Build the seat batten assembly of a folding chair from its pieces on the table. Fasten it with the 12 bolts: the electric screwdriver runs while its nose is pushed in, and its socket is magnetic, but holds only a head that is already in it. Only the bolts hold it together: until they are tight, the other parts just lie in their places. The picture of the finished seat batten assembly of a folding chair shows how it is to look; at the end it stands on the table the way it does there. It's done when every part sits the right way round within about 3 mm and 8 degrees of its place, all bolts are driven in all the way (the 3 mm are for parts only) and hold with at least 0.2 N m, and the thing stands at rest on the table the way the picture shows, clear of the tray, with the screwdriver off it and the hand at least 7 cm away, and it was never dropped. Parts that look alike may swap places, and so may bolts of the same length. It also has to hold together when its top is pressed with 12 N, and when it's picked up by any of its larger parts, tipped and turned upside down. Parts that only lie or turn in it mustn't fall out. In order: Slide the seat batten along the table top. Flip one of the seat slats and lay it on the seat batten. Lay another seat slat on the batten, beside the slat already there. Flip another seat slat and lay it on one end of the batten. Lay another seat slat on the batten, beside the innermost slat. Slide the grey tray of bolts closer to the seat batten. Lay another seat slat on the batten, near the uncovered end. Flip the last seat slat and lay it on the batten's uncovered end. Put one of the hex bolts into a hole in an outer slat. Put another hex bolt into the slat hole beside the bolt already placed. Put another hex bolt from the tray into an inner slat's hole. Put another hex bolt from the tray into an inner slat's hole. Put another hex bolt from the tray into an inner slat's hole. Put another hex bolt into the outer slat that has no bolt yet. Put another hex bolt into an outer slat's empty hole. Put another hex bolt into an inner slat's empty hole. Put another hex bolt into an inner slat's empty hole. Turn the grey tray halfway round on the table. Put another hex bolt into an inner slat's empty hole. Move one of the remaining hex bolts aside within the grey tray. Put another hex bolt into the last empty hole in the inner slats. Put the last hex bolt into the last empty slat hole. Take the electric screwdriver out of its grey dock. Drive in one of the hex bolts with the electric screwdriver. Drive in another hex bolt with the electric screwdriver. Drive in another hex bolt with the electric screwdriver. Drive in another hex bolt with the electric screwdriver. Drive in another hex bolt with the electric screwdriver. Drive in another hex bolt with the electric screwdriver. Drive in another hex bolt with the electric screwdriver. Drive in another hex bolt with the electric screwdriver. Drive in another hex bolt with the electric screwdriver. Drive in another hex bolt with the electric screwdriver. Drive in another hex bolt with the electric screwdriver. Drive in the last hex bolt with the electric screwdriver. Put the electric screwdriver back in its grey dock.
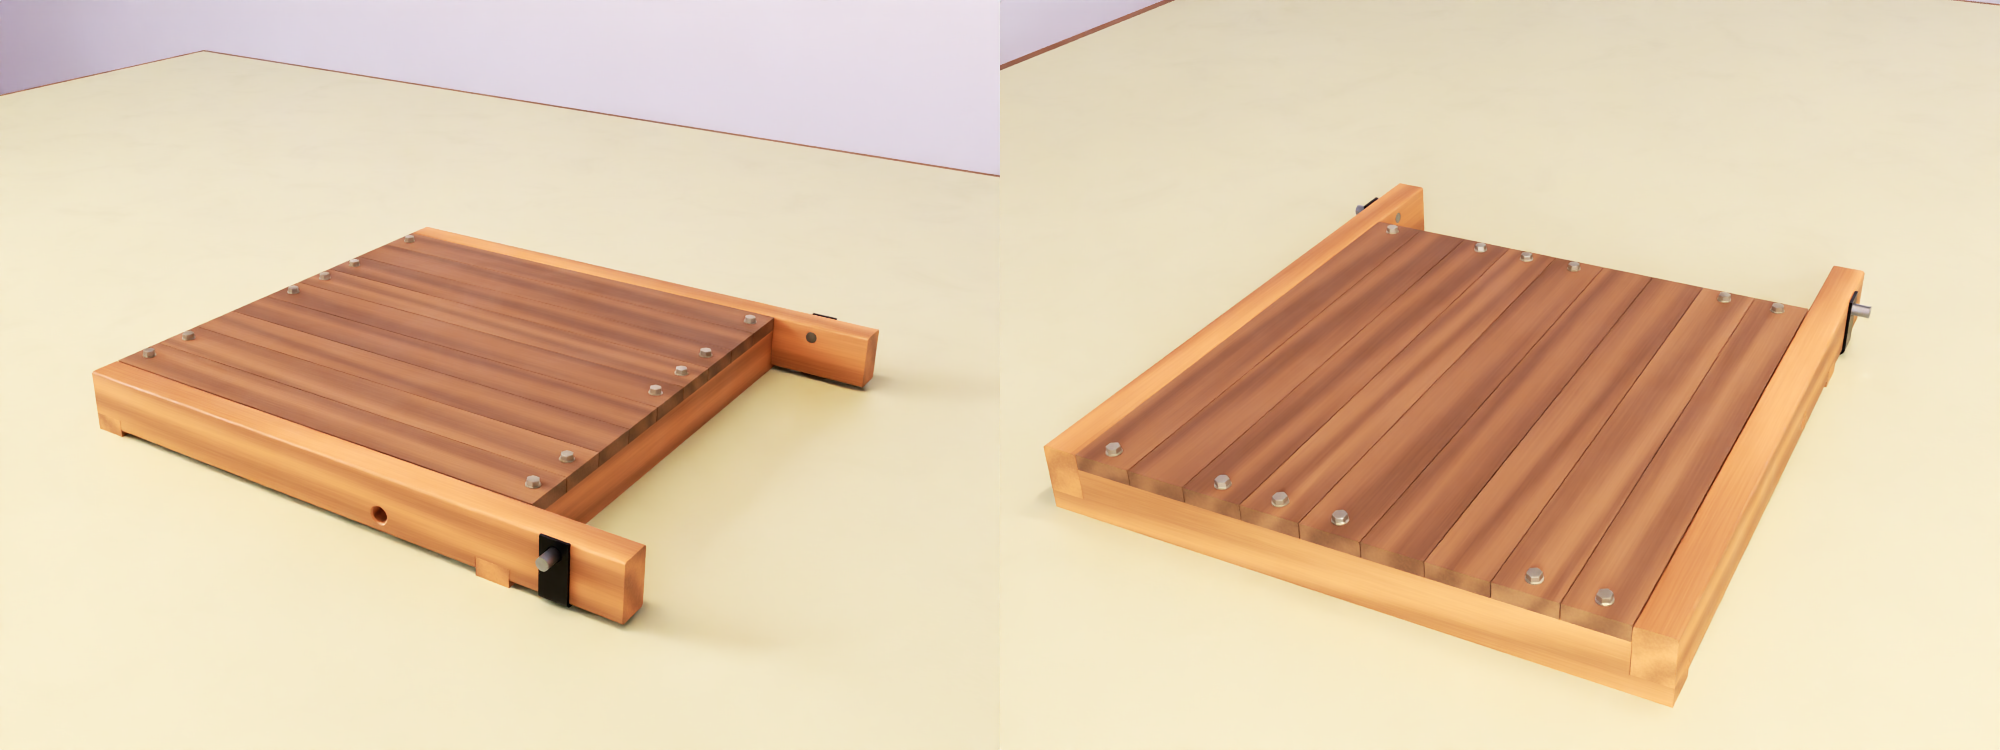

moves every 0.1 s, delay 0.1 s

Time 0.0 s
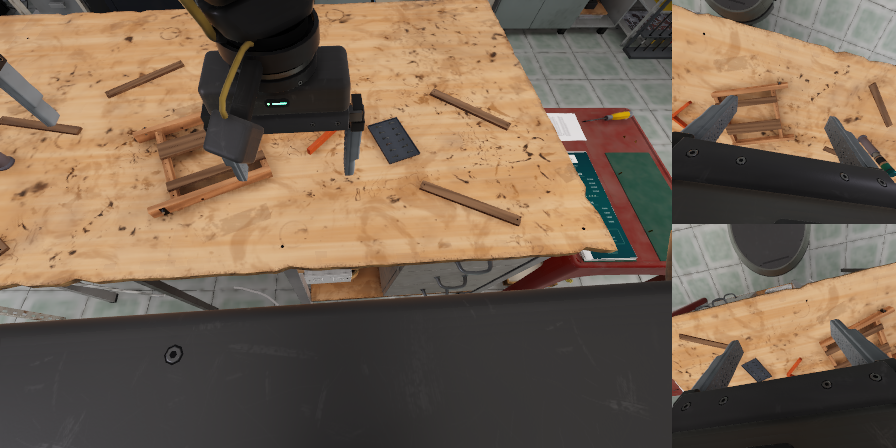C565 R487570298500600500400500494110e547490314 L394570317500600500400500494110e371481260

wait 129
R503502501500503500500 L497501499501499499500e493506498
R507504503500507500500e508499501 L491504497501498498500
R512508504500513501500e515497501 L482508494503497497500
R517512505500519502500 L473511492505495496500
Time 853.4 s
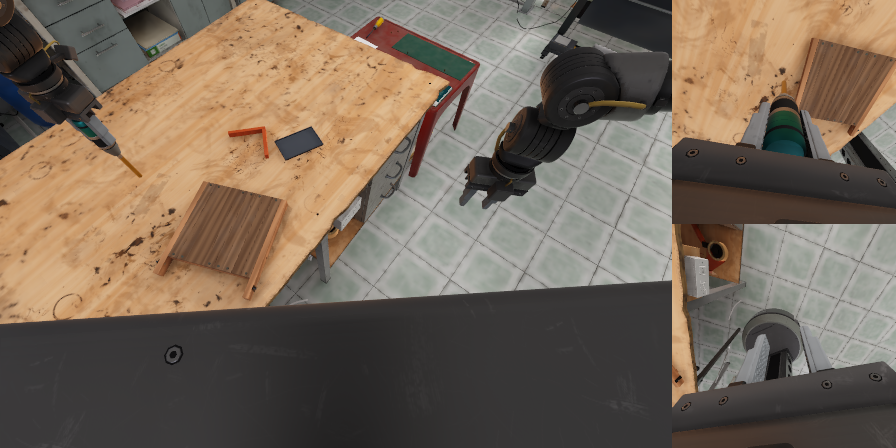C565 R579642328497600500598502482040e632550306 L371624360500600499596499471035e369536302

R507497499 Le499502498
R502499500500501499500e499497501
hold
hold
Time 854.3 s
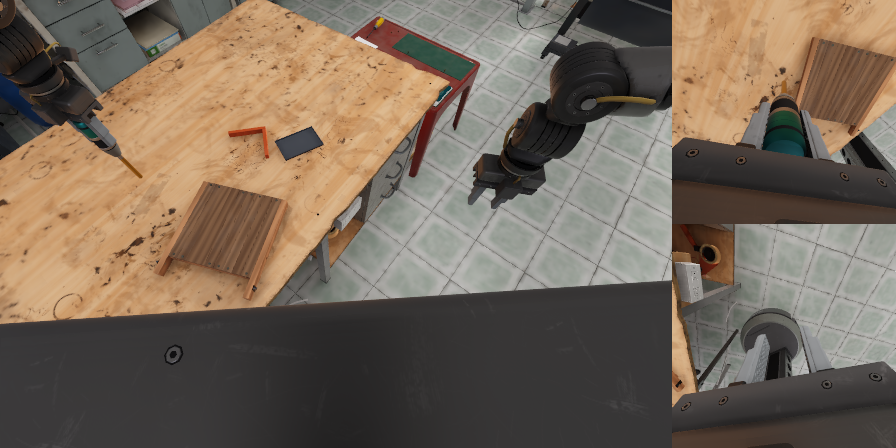C565 R580641328499600498598501480040e630548308 L370624359500600498596500471035e366536300

R479499512500495500500 L474499476500494500500 B500500543
R475499514500494500500 L471500473500494499500 B500500553
R477499513500495499500 L474500474500495499500 B500500561
R481499511500496500500 L480499476500496500500 B500500569
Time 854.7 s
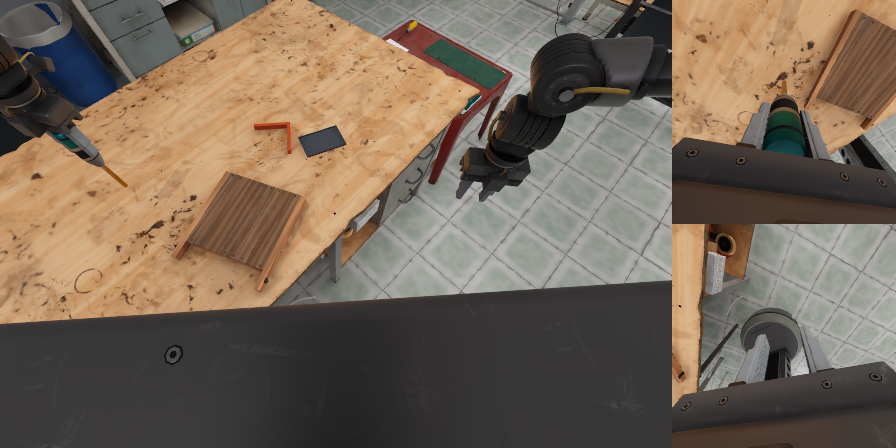C565 R572641334499600498599501487040e621549317 L361625350500600499598499479035e357537287

R486500508500496500500 L485498479500496501500 B500500574
R489500506500497500500 L488498482500497500500 B500500578
R491499504500498500500 L491498488500498500500 B500500578
R495499502 L495498493 B500500577
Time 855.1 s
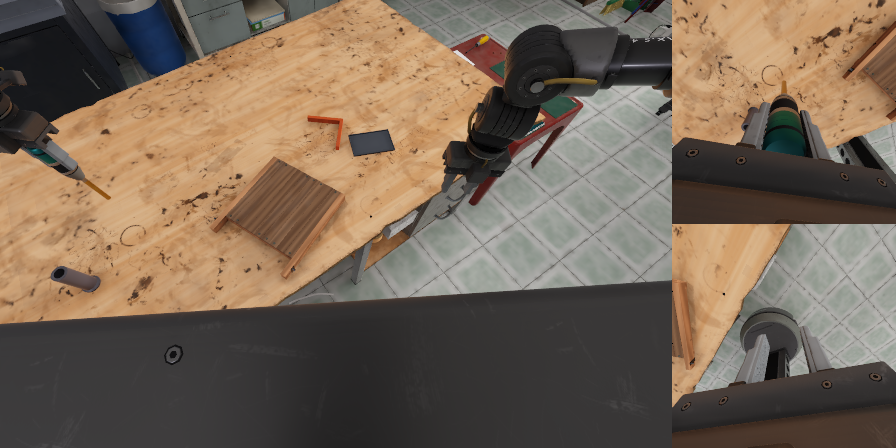C565 R567642337499600498600501492040e618549317 L355625343500600499599500483035e354537285

L500498498 B500500574
R505500498 L504498504500501500500 B500500568
R509500496501501500500 L509498508 B500500562
R513500493501503500500 L513498513500502500500 B500500552
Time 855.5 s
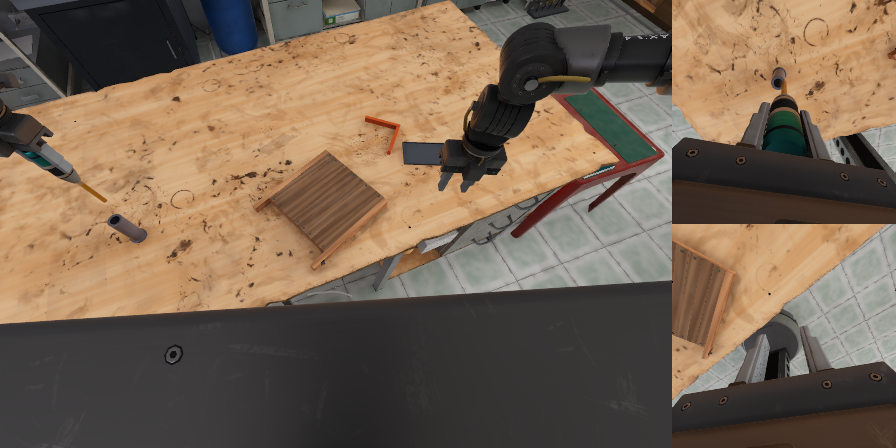C565 R566641338499600497600501492040e618549318 L354625342500600499599500484035e354537284

R516501491500504500500 L517498517500504500500 B500500542
R519501489500504500500 L520498521500505500500 B500500530
R521501488500505500500 L524498524500505501500 B500500518
R523500486500505501500 L527498526500505501500
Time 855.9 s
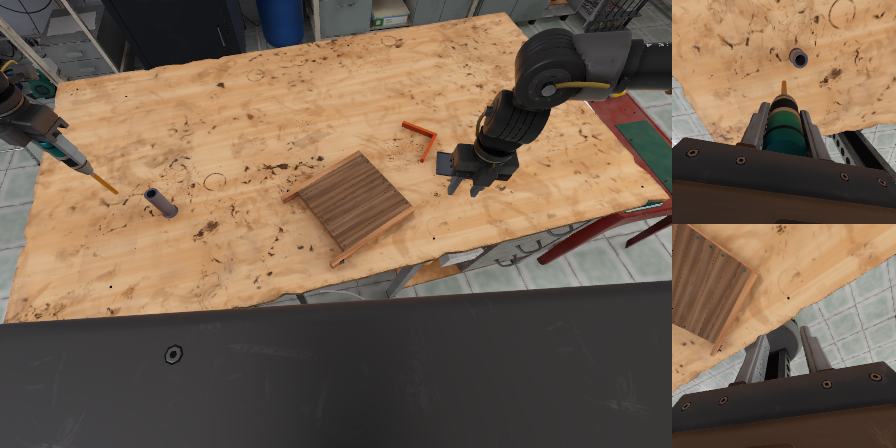C565 R573641334500600498599500487040e625549313 L361625350501600499598499478035e361537293

R522500486500505501500 L527498524500505500500
R518500488500504500500 L521498519500504500500
R510500492 L512498511
R503500496500501500500e503497497 L504499504501501500500
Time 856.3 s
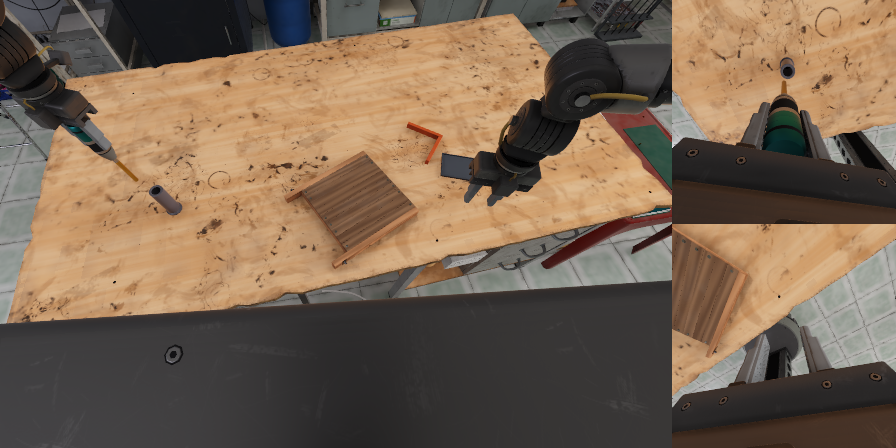C565 R579641329499600498598501481040e630549307 L369624358500600498596500472035e366537301

R500499498500501500500 L500499501
hold
hold
hold
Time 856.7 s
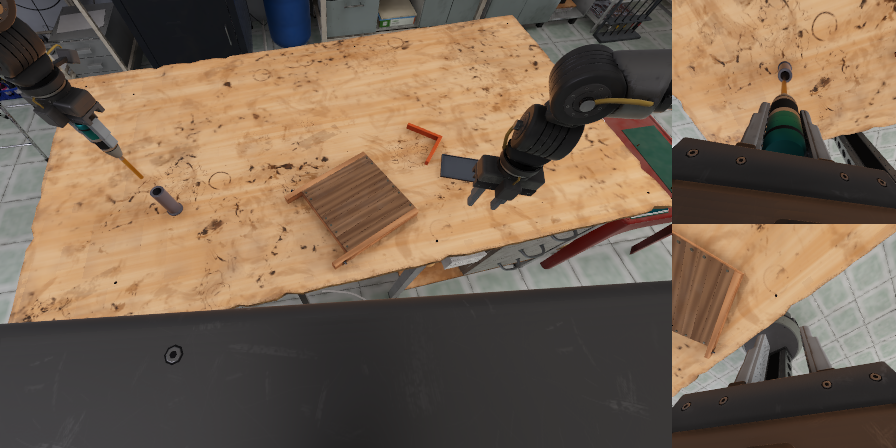C565 R581642328499600498598501479040e632549306 L371626359500600499596500472035e369538302

hold
hold
hold
hold
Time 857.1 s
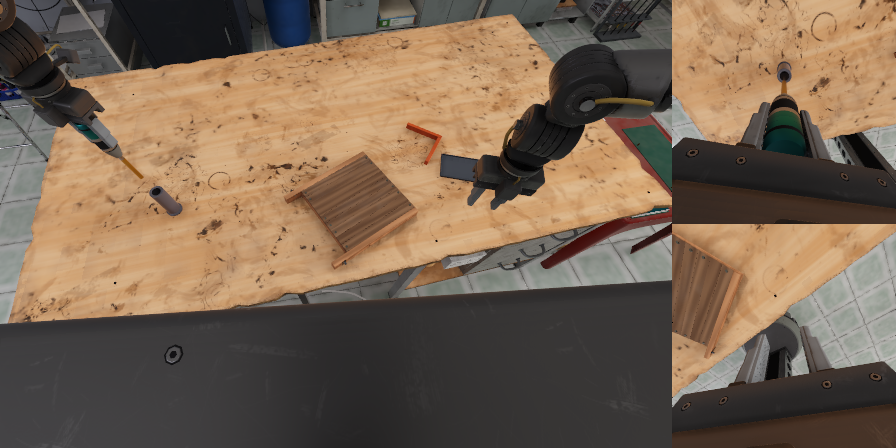C565 R581642328499600498598501479040e632549306 L371625359500600499596500472035e368537302

hold
hold
hold
hold
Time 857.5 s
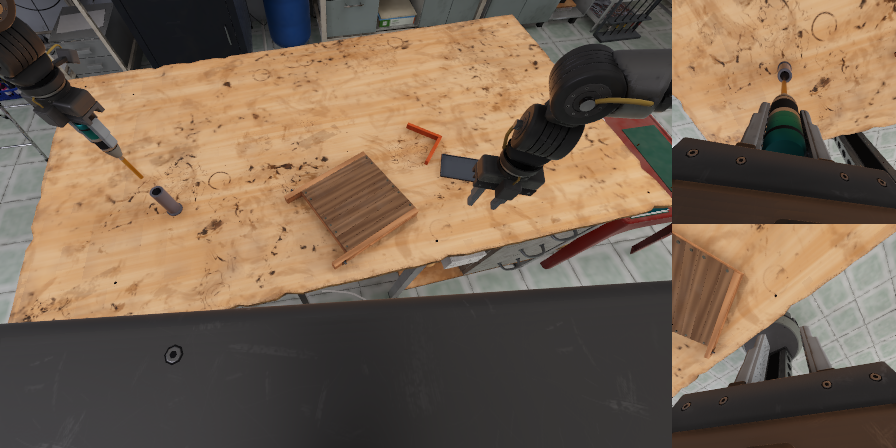C565 R581642328499600498598501479040e632549306 L371625359500600499596500472035e368537302

L501503499
L501508499
L501514499
L501516500
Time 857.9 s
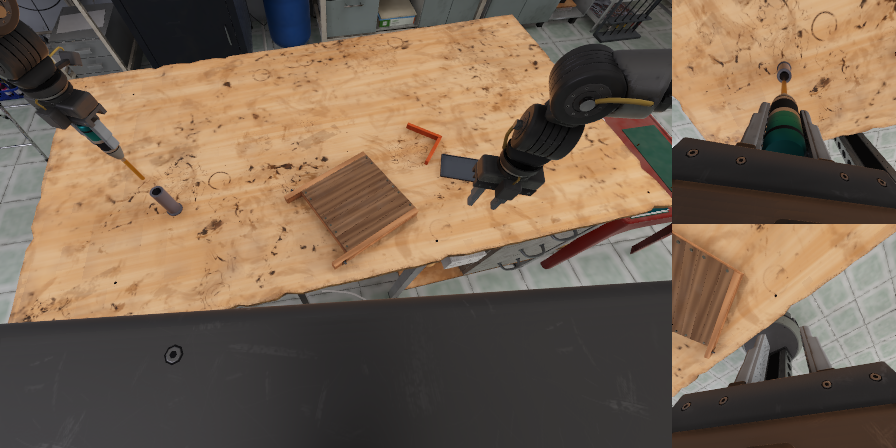C565 R581642328499600498598501479040e632549306 L371627359500600499596500472035e368538302

L502517501500501500500
L502516501
L501512500
L500507500
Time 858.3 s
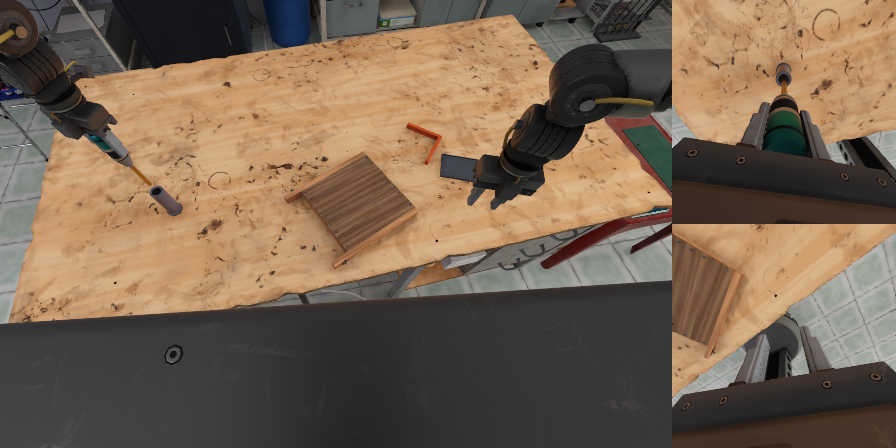C565 R581642328499600498598501479040e632549306 L372635359500600499596500471035e369544303

hold
hold
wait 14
L500499499
L500502499
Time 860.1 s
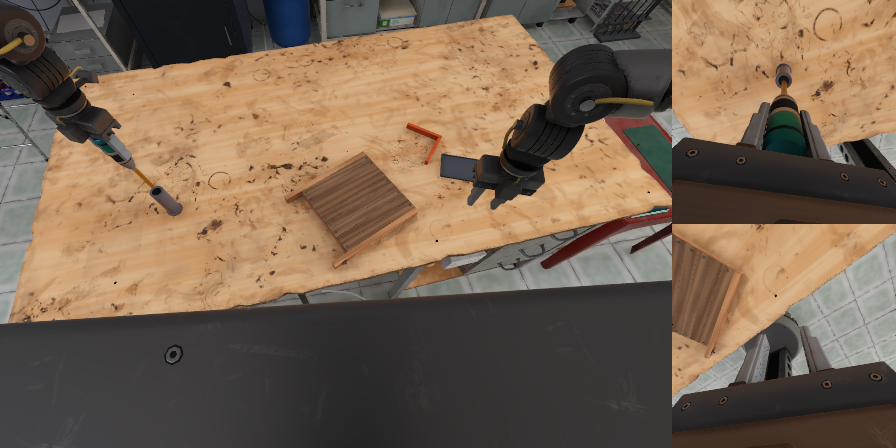C565 R581642328499600498598501479040e632549306 L372637360500600499596500471035e369544303

L500506499
L499510500
L499514501
L500518501
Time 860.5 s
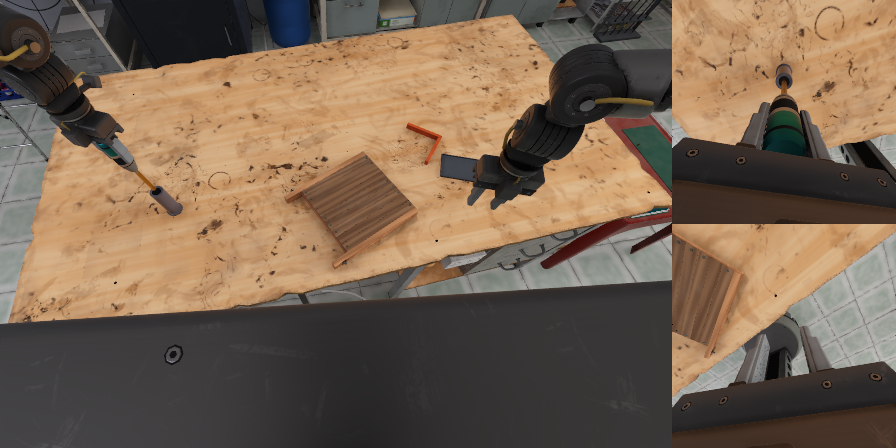C565 R581642328499600498598501479040e632549306 L371641360500600499596500471035e370547304

L500521500
L500523500
L499525500
L500526500500500500500
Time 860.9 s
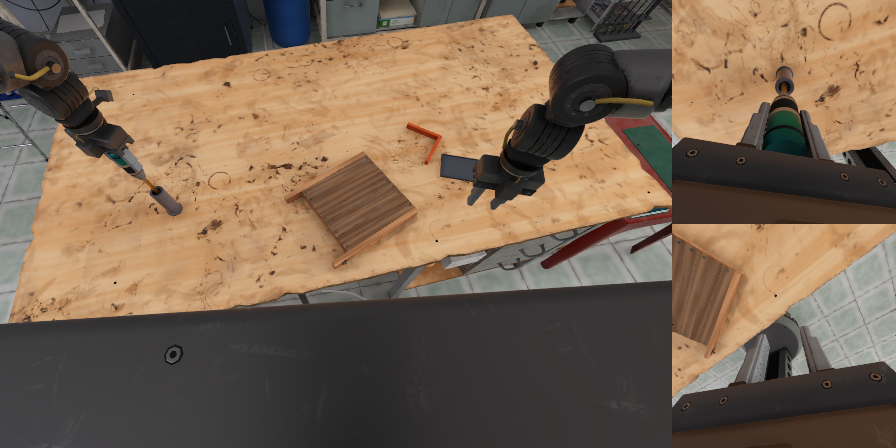C565 R581642328499600498598501479040e632549306 L371651360500600499596500471035e372553306

L500525499
L500524498
L500522497
L501516498
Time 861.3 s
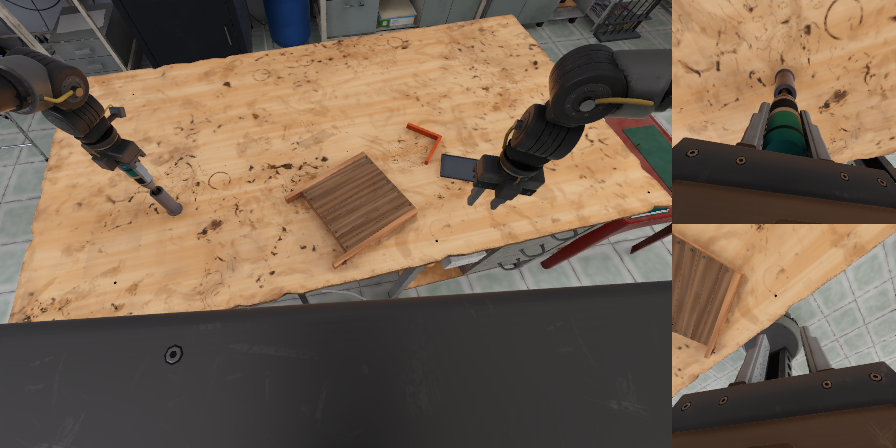C565 R581642328499600498598501479040e632549306 L371662359500600499596499471035e374561307

L501509499
L500503500
L500500500
hold
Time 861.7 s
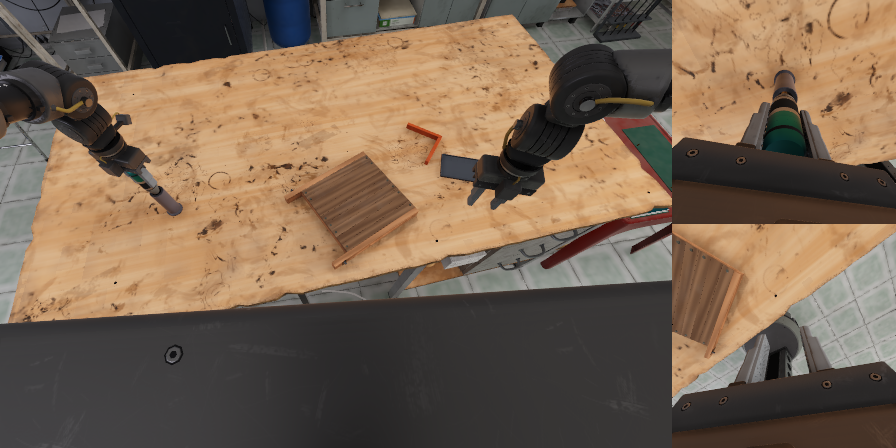C565 R581642328499600498598501479040e632549306 L371665359500600499596500471035e375563307

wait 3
L500501500
L501503500
L501504499
L500504500
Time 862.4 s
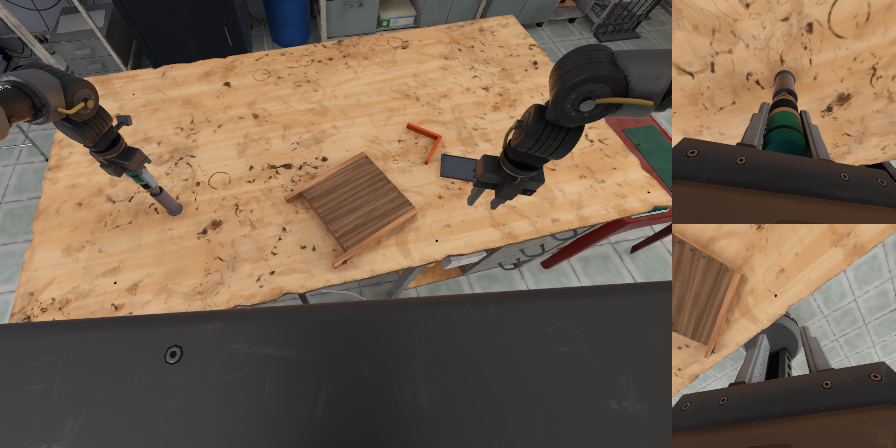C565 R581642328499600498598501479040e632549306 L371666359500600499596500471035e376564307

L500504500
L500499500
hold
hold
